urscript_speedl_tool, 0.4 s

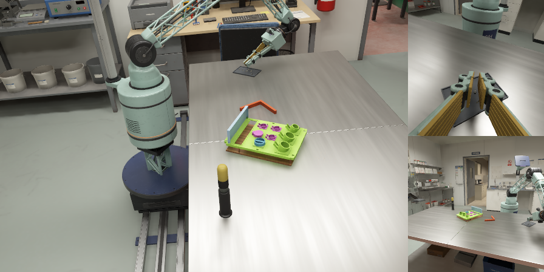R 190 887 2020, -79 52 -34, -38 2 92, 11. Base. Camera 1708, -5 57 82, 100 9 0

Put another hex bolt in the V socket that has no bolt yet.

speedl(in_tool([-0.045, 0.007, 0.024, 0.01, 0.01, -0.04]), a=5)
rq_move(239)
set_base([0.000, 0.000, 0.000])
